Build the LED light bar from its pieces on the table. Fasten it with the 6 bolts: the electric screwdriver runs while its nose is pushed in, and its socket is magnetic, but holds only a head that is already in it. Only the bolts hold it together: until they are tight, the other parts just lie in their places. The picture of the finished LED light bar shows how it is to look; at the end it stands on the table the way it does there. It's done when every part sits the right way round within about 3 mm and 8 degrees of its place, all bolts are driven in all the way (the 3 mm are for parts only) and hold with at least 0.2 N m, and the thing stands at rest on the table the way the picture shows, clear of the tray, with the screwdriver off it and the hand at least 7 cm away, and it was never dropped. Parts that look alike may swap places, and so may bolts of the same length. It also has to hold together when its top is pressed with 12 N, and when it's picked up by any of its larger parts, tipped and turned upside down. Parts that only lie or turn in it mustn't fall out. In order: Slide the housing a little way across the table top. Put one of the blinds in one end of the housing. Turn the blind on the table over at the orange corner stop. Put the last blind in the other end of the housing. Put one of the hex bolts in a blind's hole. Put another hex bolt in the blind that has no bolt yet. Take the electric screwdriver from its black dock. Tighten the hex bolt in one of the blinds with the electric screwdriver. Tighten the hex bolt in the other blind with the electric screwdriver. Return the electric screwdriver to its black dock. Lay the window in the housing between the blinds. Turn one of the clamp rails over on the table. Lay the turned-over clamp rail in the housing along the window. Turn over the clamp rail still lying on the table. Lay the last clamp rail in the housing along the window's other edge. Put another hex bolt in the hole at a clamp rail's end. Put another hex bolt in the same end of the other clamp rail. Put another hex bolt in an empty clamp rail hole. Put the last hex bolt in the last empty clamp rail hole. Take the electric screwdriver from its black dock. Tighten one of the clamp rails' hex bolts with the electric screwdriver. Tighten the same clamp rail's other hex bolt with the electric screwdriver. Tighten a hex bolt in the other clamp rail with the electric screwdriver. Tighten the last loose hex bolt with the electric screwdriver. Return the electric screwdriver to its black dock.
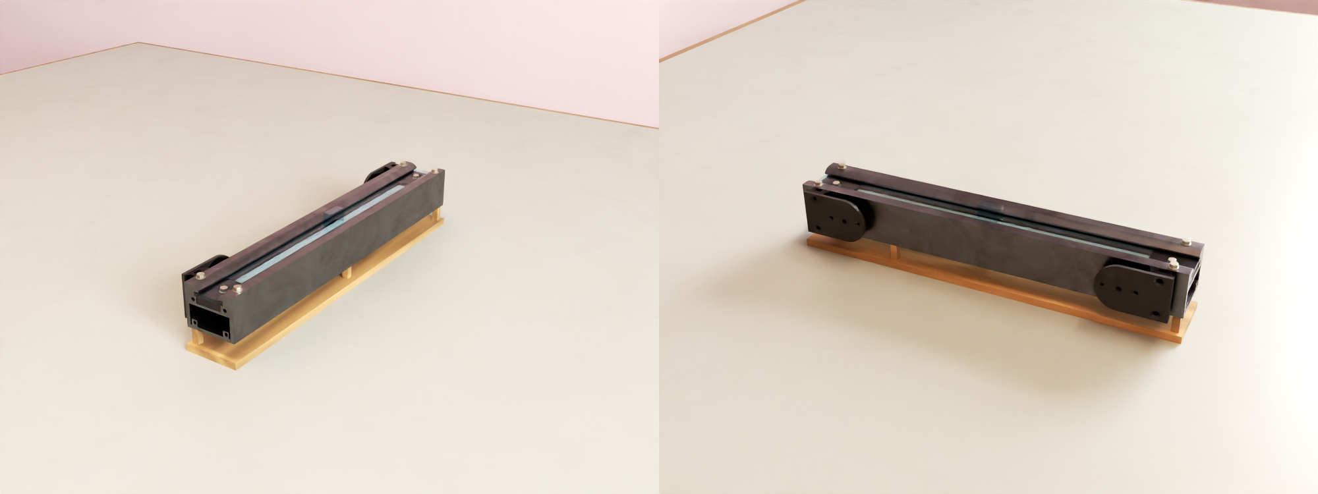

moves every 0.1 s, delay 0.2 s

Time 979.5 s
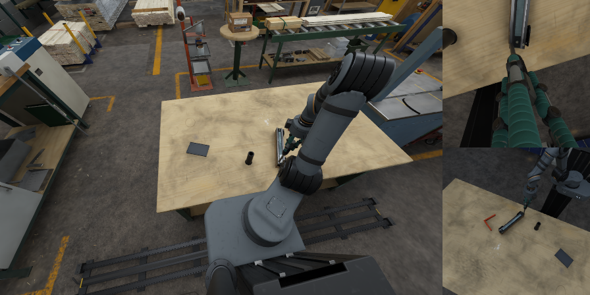C556 R591663365501600501580498560031e575544329

hold
hold
hold
R500504500
hold
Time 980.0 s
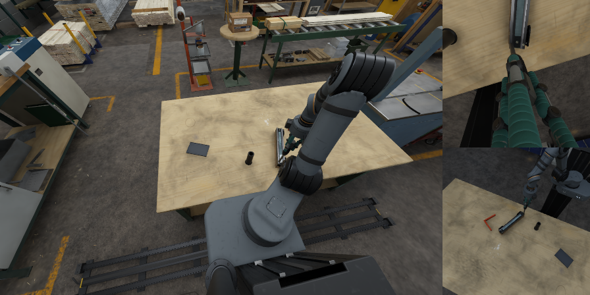C556 R591663365501600501580498560031e575544329

hold
hold
hold
R499504500
hold
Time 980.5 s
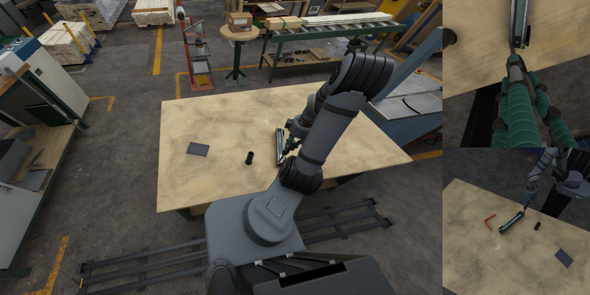C556 R591663365501600501580498560031e575544330

hold
hold
R500504499
hold
hold
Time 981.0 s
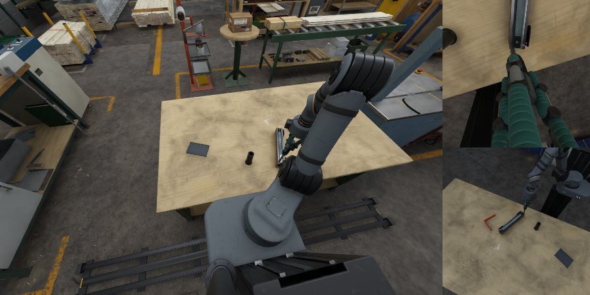C556 R591664365501600501580498560031e575544330

hold
hold
hold
hold
hold
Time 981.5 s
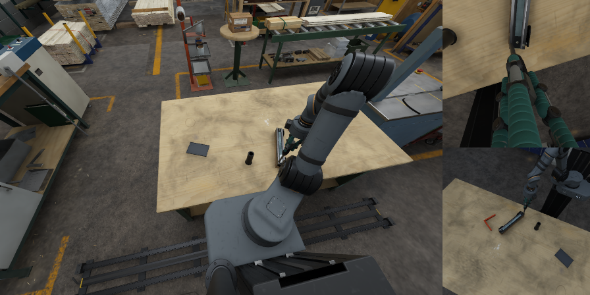C556 R591664365501600502580498560031e575544330

R500504499
hold
hold
hold
R500504500
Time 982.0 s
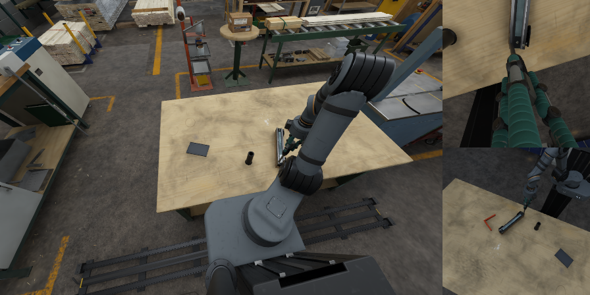C556 R591664365501600502580498560031e576544330

hold
hold
hold
hold
R500504500
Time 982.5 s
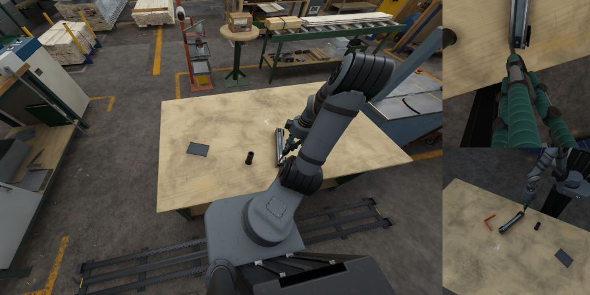C556 R591664365501600502580498560031e576544330

hold
R500504499
hold
hold
hold
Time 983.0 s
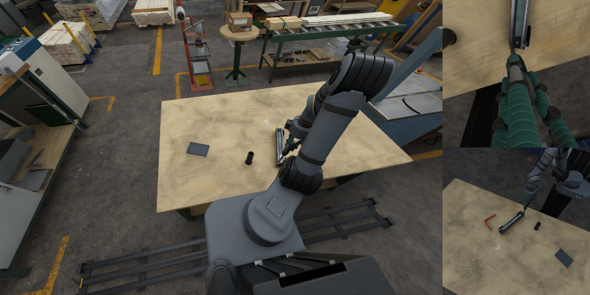C556 R591664365501600502580498560031e576544330

hold
hold
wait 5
R500502500
R500500500
R500499500
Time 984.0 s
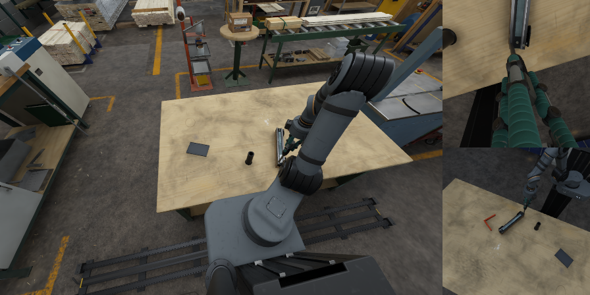C556 R591664365501600502580498560031e576544330

R500497499
R500497499
hold
R499497500500498500500
R499496499500494500500
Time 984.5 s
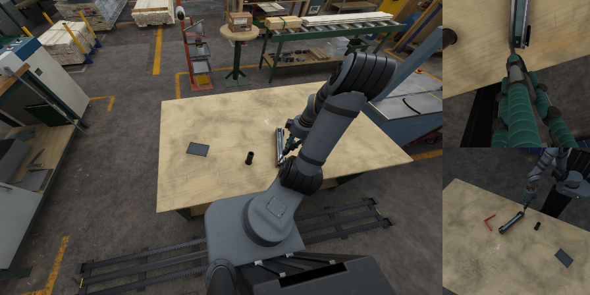C556 R591663364501600502580498560031e575543328

R500497499500496500500
R501498500500503500500
hold
R500499500500497500500
R499499499500494500500
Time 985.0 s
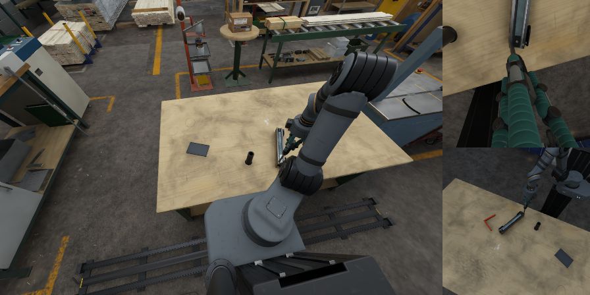C556 R591662364501600501579498562031e575543328

hold
R500499500
hold
hold
hold
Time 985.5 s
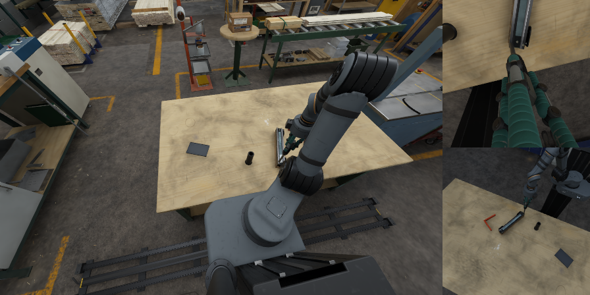C556 R591662364501600502575498566031e575543328

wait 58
R500497500
R500492500
R498485503
R494477509
R491472516
R489469521
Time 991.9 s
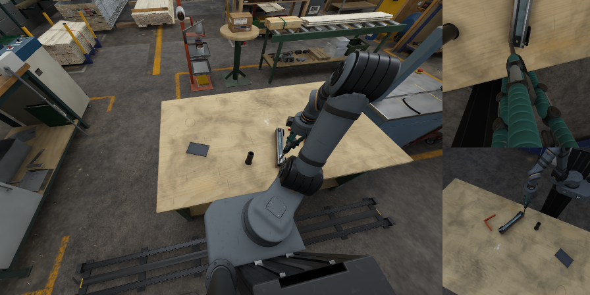C556 R591658365501600502575498566031e574542326

R488468523
R488470521
R490475517
R492482513
R495489509
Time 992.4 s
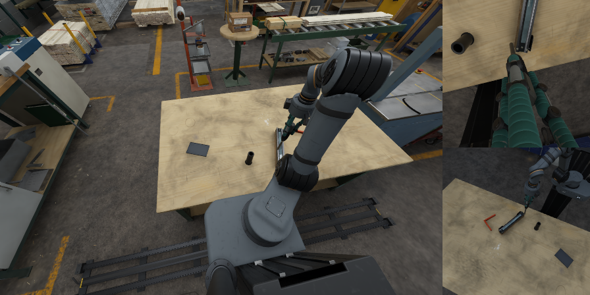C556 R584641376501600501575499566031e568540325

R498494504
hold
hold
hold
hold
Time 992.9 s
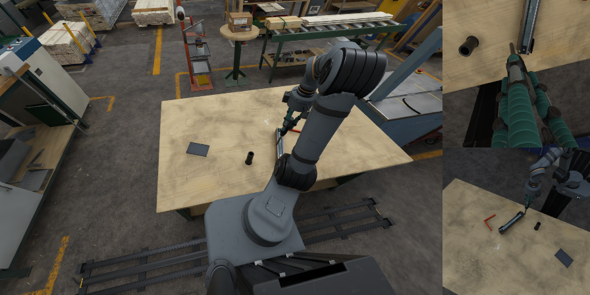C556 R583637379501600501575499566031e566540326

hold
B500505500
B500517500
R498499500 B500532500
B500545501
B499553501
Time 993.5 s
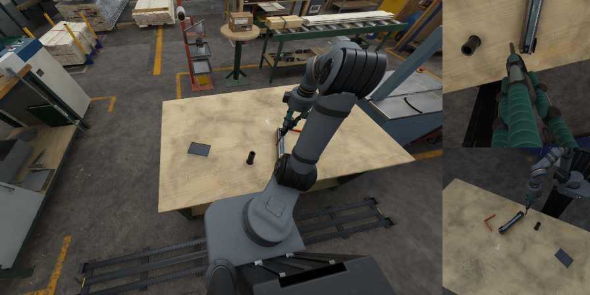C556 R582638379500600501575499566031e565541325

B499554501
B500549500
B500540500
B499527500
hold
